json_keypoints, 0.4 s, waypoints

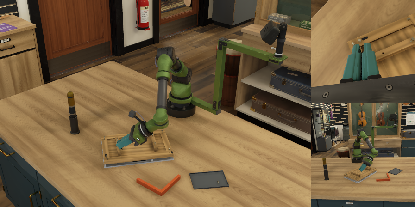R 527 120 101, 53 -60 -60, -76 -65 -1, 6. Camera 1329 1145 1051, -61 -61 -50, -71 70 0
{"arm": {"points": [463.5, 192.2, 172.8, 536.6, 128.3, 101.1, 516.9, 111.3, 100.9]}}

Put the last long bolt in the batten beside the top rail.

{"arm": {"points": [466.2, 175.6, 172.7, 542.8, 112.3, 104.7, 528.4, 98.3, 104.5]}}
